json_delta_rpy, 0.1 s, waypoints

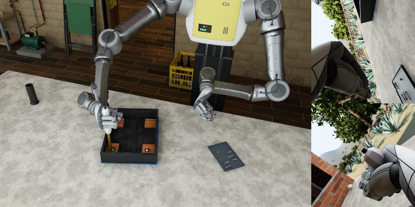R 743 -236 214, -10 99 4, 99 10 4, 0, tips 23 66 114, 22 45 69, 6 44 69, -11 40 64. L 527 79 116, 60 68 -42, -76 65 -4, 0, tips 19 -46 123, 20 -54 123, 7 -48 72, -11 -45 65. Base. Camera 1455 126 863, -77 -25 -59, -32 95 0

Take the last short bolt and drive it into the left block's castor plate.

{"right": {"position": {"x": -0.3, "y": 0.3, "z": 0.2}, "rotation": {"roll": -0.4, "pitch": -0.1, "yaw": 0.0}, "thumb": {"thumb_x": 1.2, "thumb_y": 3.3, "thumb_z": -3.0}, "index": {"index_x": 1.5, "index_y": 5.9, "index_z": -6.9}, "middle": {"middle_x": -1.0, "middle_y": 3.0, "middle_z": -4.0}, "ring": {"ring_x": -0.5, "ring_y": 7.0, "ring_z": -6.8}}, "left": {"position": {"x": 30.1, "y": 22.0, "z": -19.3}, "rotation": {"roll": -18.5, "pitch": 15.8, "yaw": -12.3}, "thumb": {"thumb_x": -0.6, "thumb_y": 3.8, "thumb_z": 0.0}, "index": {"index_x": -0.4, "index_y": -5.6, "index_z": 1.2}, "middle": {"middle_x": -0.3, "middle_y": 1.8, "middle_z": 6.1}, "ring": {"ring_x": 0.0, "ring_y": 1.1, "ring_z": 5.7}}, "base": {"forward": 0.0, "left": 0.8, "turn_left": 0.0}}
